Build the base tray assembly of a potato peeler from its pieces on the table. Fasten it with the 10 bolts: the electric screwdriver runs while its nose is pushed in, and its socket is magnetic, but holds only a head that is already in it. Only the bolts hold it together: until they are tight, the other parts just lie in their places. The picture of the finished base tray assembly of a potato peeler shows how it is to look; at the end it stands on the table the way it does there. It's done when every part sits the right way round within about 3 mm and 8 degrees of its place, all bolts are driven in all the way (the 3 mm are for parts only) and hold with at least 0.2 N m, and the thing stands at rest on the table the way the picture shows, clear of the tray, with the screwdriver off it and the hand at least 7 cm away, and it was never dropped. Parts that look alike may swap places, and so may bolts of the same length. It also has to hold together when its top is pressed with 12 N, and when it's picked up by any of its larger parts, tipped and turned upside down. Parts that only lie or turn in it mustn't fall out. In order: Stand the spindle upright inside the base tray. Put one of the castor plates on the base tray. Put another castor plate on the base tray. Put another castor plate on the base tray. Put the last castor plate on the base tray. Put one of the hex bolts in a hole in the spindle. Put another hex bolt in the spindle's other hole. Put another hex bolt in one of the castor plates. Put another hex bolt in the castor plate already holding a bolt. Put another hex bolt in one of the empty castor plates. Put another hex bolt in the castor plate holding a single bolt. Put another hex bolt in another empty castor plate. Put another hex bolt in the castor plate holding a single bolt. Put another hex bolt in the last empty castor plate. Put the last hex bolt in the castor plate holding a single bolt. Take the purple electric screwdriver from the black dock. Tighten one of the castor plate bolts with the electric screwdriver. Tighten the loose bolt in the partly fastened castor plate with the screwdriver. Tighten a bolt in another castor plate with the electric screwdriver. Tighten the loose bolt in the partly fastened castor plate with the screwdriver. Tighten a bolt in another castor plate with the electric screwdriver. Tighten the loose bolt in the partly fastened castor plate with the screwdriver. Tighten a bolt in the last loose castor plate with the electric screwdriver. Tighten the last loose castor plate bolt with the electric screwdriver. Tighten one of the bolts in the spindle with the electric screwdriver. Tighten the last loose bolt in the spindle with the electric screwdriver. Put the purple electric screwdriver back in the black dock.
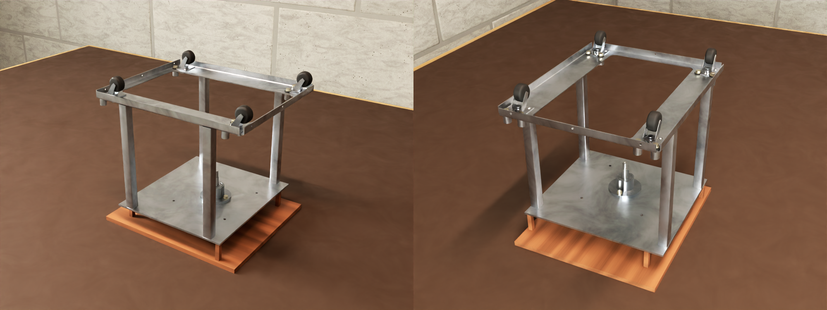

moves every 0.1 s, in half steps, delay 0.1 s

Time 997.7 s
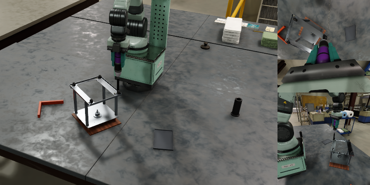C532 R483674589500600500598500481033e495576660

R500502500
R500502500
hold
R500500500
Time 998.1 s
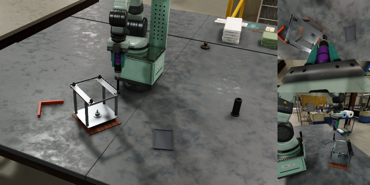C532 R483675589500600500598500481033e495577659

hold
hold
hold
hold
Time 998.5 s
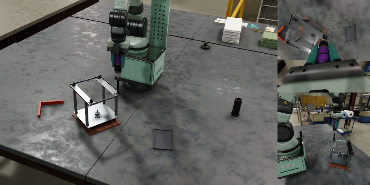C532 R483675589500600500598500481033e495577659

hold
hold
hold
hold
